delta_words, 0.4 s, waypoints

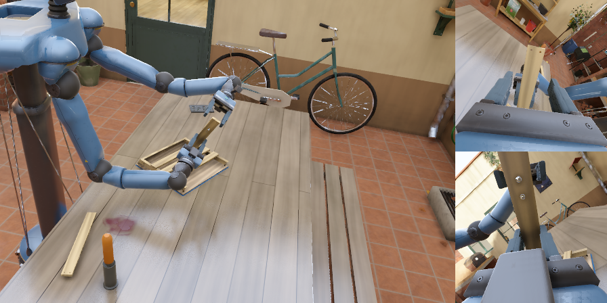R -24 807 1336, 31 -32 90, 88 45 -14, 34. L 28 705 1349, -31 34 -89, -87 -47 13, 68. Base. Camera 1065, 6 54 84, 99 -12 0

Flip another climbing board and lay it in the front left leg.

R left 2 away 1 tipaway 2 tipleft 1 close 34 L right 0 tipaway 0 B500500500
